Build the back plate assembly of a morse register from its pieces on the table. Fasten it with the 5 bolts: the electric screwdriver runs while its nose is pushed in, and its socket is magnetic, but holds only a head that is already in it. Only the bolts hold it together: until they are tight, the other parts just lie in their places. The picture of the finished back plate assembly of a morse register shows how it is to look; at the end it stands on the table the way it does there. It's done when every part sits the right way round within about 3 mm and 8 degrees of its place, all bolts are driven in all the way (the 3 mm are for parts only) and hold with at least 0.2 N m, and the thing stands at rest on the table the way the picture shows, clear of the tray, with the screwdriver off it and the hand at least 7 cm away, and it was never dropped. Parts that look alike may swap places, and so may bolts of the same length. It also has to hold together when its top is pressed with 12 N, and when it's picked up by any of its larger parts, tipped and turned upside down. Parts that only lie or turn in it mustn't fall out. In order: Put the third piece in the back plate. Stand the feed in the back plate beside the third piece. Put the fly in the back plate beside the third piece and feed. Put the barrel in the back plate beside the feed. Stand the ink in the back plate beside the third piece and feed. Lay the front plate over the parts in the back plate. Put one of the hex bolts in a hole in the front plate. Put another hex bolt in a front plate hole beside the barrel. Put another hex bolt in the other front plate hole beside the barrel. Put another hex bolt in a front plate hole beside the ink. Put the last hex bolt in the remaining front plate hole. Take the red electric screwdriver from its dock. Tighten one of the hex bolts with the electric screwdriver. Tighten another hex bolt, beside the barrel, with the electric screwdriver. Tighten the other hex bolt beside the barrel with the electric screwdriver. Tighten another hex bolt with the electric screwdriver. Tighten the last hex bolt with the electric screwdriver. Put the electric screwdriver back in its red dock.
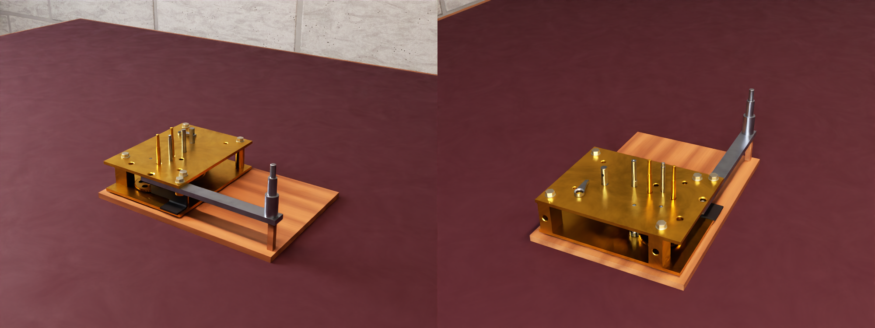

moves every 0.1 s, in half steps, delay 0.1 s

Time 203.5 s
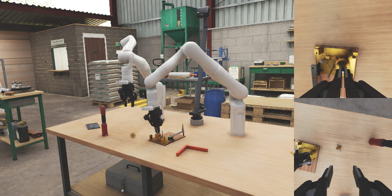C510 R466575631500600499414500551049e466469705 L511614608510599495428510569005e566488610

hold
hold
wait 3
L503506500499498498500
L503506500499492498500
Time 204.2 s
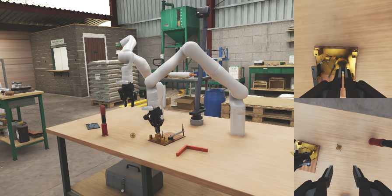C510 R466575631500600500414500551049e466469705 L511614608510599495429510570005e566488610

L502502499500484500500e499502511
L503500498498476501500
L502498499497474500500
L500496503498480501500
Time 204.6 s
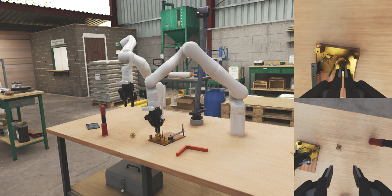C510 R466575631500600500414500551049e466469705 L511615608510599496421511561005e566488612

L498494501498488501500
hold
L500498500500502500500
L500502500502508499500
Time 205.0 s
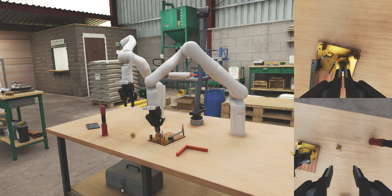C510 R466575631500600500414500551049e466469705 L511614608510599496417511555005e566488613

L500504500502514499500
L500504500502516499500
L500502500502516499500
L500502500502516499500
